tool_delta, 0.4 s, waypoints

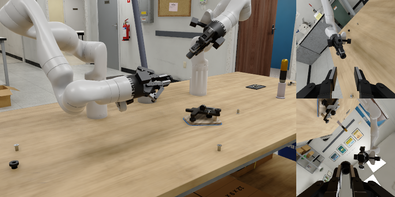R 47 202 977, 79 -3 61, -45 -70 55, 15. L 165 114 1096, -68 50 -53, -15 61 78, 36. Camera 1189, 0 26 97, 100 0 0

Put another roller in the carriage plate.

R494527556475475501485 L500500500
